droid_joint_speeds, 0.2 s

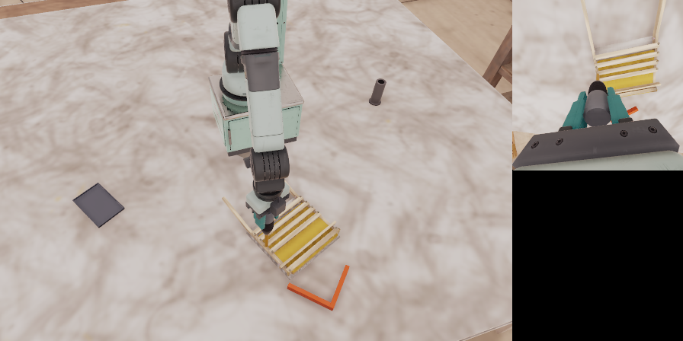R joints 12 34 3 113 -2 35 -31, 434 -104 191, -2 1 -100, -38 92 1, 36. Camera 901 -280 1010, -59 19 -78, 30 95 0

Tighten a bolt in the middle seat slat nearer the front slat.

[-0.02, -0.07, 0.00, 0.02, 0.00, 0.06, 0.02, 1.00]
